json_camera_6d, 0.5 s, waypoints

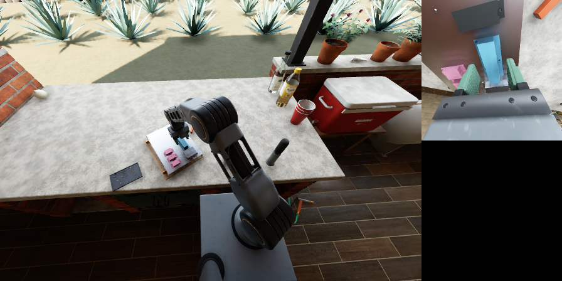R -167 -10 795, 0 59 81, 81 -47 34, 54. Base. Head -4 54. Camera 716, 0 -59 -81
{"arm": {"position": [-0.167, -0.010, 0.795], "rotation": [-0.585, -0.658, 0.474, 0.811, -0.473, 0.344], "gripper": 0.054}, "base": [0.000, 0.000, 0.000], "head": [-0.069, 0.943]}

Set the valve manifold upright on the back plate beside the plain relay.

{"arm": {"position": [-0.051, -0.059, 0.712], "rotation": [-0.392, -0.635, 0.666, 0.918, -0.317, 0.238], "gripper": 0.070}, "base": [0.000, 0.000, 0.000], "head": [-0.071, 0.943]}
